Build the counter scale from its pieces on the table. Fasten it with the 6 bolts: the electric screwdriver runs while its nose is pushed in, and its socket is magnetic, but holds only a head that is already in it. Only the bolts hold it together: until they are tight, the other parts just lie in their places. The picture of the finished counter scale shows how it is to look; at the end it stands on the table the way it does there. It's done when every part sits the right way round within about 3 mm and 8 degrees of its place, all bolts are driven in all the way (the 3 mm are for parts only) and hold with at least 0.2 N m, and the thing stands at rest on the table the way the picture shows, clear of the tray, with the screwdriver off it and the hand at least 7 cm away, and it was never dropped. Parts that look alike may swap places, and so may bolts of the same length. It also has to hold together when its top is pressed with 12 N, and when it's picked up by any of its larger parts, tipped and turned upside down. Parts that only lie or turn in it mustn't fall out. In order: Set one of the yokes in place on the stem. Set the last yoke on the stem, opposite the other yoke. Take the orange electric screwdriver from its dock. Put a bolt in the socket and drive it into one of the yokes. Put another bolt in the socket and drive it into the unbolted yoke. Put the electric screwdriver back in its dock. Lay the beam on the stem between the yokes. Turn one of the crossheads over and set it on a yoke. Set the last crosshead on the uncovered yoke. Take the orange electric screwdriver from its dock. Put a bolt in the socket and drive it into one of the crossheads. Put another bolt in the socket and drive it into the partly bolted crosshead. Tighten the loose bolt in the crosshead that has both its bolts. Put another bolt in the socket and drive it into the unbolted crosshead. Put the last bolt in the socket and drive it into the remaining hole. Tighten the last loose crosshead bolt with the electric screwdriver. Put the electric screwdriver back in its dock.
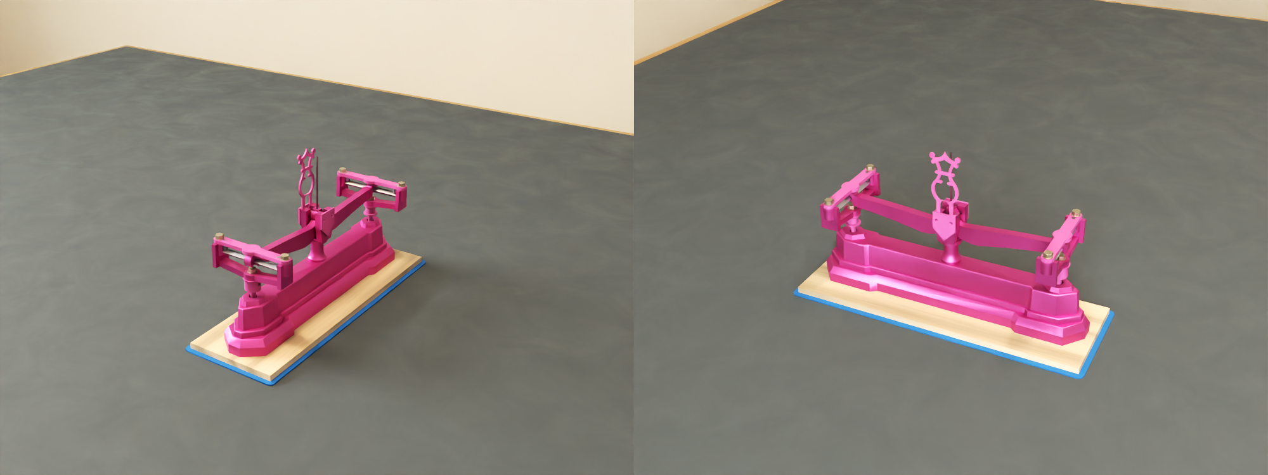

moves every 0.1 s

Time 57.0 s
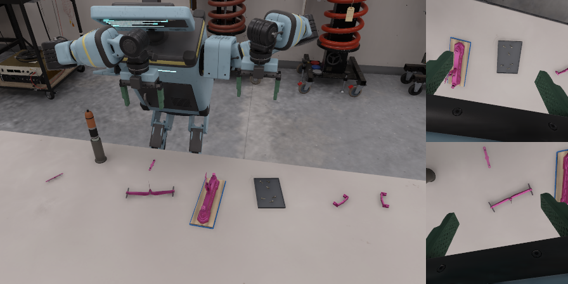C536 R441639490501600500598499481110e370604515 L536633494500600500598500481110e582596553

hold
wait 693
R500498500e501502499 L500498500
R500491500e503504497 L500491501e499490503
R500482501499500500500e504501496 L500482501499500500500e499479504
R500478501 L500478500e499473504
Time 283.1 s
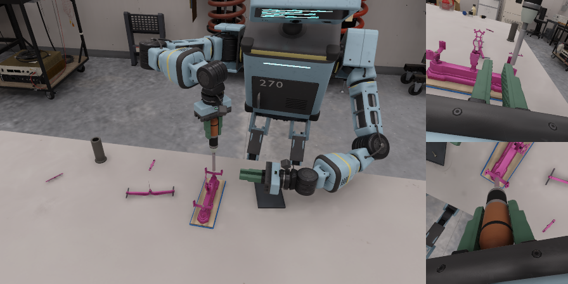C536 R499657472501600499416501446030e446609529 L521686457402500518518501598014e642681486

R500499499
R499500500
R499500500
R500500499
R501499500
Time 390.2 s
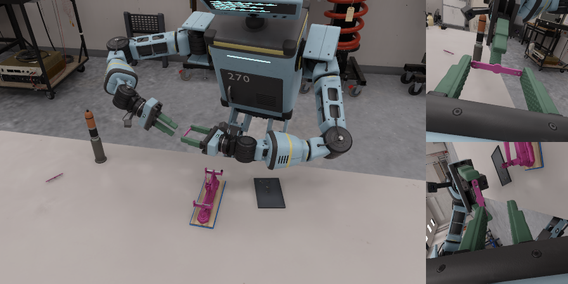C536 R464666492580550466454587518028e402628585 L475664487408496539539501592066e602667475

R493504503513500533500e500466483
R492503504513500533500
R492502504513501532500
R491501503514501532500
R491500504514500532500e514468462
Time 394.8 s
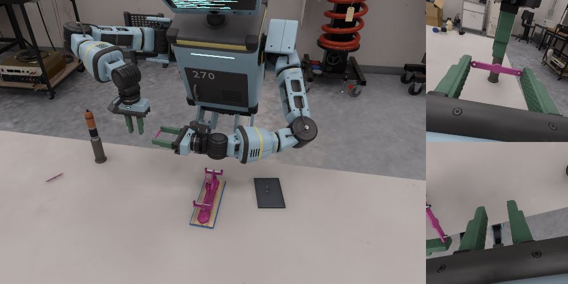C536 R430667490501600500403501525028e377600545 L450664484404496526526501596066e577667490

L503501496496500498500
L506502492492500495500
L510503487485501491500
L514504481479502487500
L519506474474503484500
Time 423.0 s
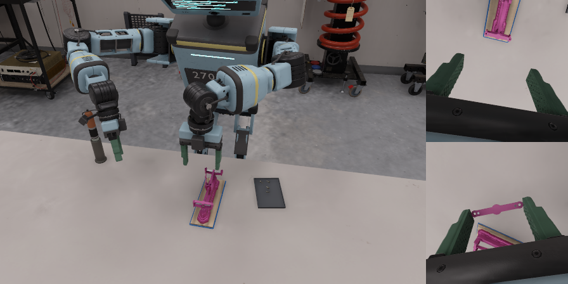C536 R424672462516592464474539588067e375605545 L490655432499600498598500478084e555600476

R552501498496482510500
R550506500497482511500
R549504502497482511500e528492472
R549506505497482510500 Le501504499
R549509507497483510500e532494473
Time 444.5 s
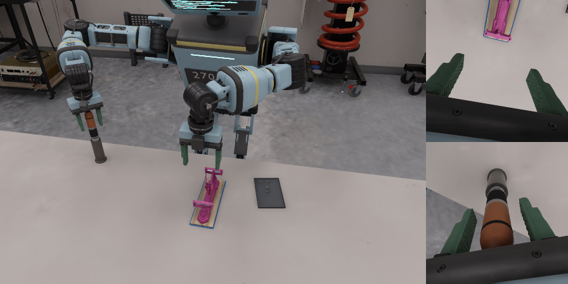C536 R383674510501600499416500446051e362609584 L490655432499600498598500478084e555601476

R500500500500500500460
R500500500500500500463
hold
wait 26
R500498499
R500495499
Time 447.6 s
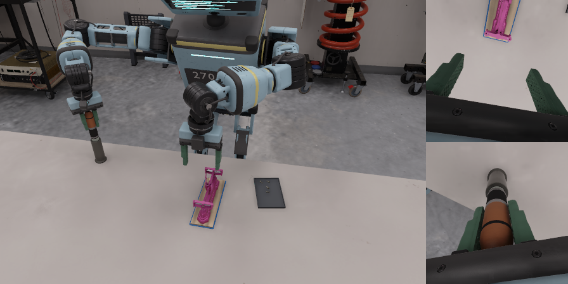C536 R383674510501600500416501446030e362609584 L490655432499600498598500478084e555601476

R500487499
R500478500
R500470500
R500464500
R501459500e502486500
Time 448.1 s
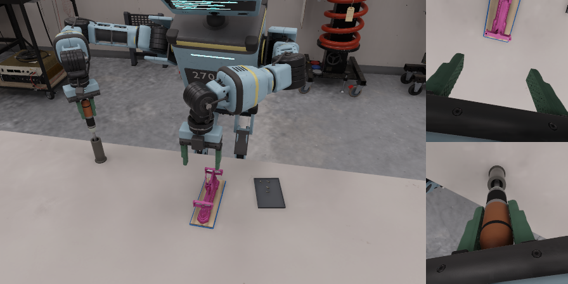C536 R383660510501600499416500446030e362606585 L490655432499600498598500478084e555601476

R501456499
R500459499e502492496
R500467500
R500475501
R500483500
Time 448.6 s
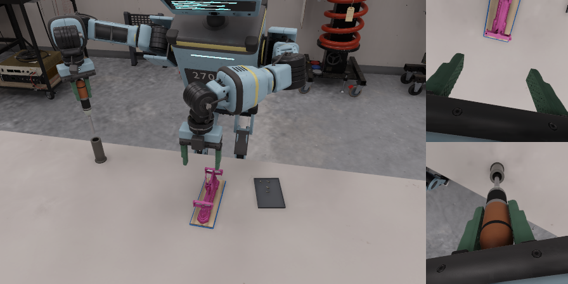C536 R383642510501600499416500446030e363602584 L490655432499600498598500478084e555601476

R500492500
hold
hold
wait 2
B500500502
B500500512
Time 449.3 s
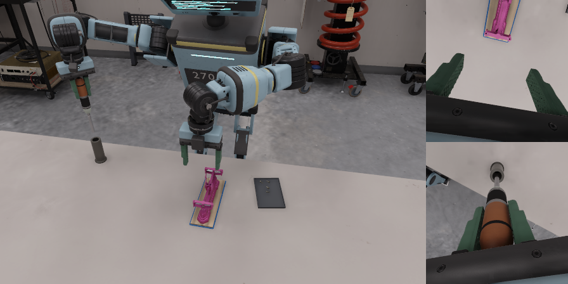C536 R383640510501600499416500446030e363601583 L491655432499600498598500479084e555601476

B500501528
B499501544
B499501557
B499501565
B499501566
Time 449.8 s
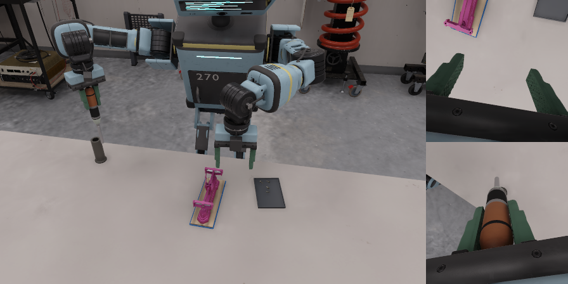C536 R399640490501600500426500432030e367601558 L518655431500600498600500496084e574601486

B499501563
B499501555
B499501542
B499500526
hold
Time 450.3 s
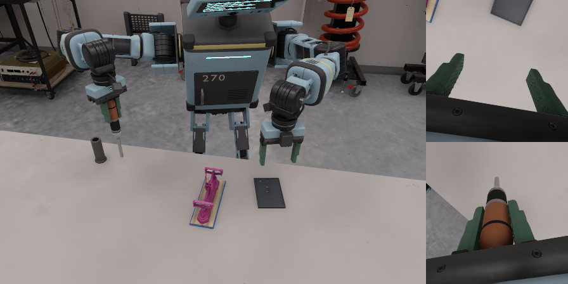C536 R420640472501600500440500420030e375601533 L547655436500600498599501514084e593601500

hold
hold
hold
hold
hold
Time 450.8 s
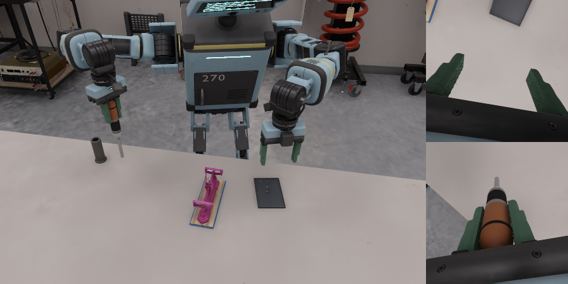C536 R419640472501600500440500420030e375601533 L547655436500600498599500514084e592601500

hold
hold
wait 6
L500501501500502500460
L500504504500508500460
L501508507500516500460
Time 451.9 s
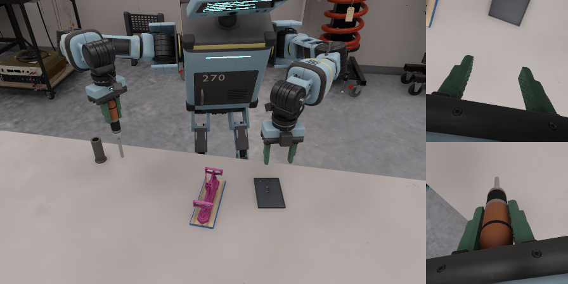C536 R419641472501600500440500420030e375601533 L547656437500600498600500505054e593602500

L501513510500525499460
L502518514500533499462
L501522518500540499500e517509503
Re500500500 L502524520500545499500
L502525521501547499500
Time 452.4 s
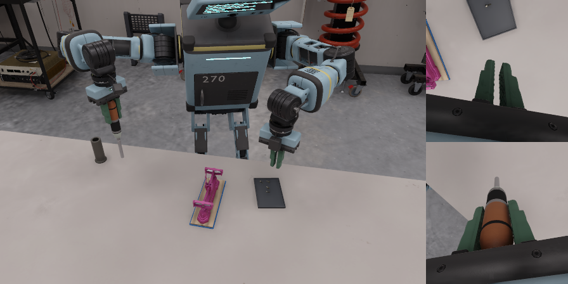C536 R419640472501600500440500420030e375602533 L548667446500600498579498439008e601606501

L501522519501547500500
L501529521501547499500
L501525519500548500500
L501525520500548500500e511511504
L502525520501547499500
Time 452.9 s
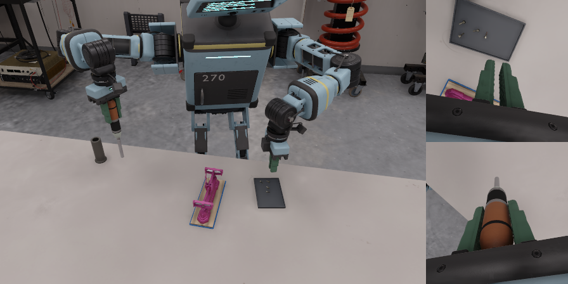C536 R419640472501600500440500420030e375601533 L548681456500600499502499400008e609614503

L502524520500547499500
L502525520500547500500e510512504
L501524520501547500500
L501523519501544500500
L501520516500539500500e505507503
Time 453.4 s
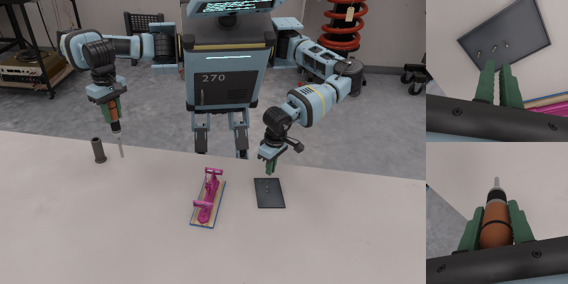C536 R419640472501600500440500420030e375601533 L549694467500600500426500433008e613620505

L501516513500531500500
L501511509500522500500
L501507506500513500500
hold
hold
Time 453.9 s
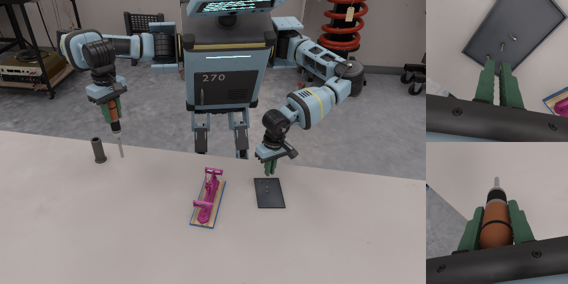C536 R419641472501600500440500420030e375601533 L550698470500600500410500457008e615622506

hold
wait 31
L500502500
L499506500500498500500
L499511499500496500500
L498517498500494500500
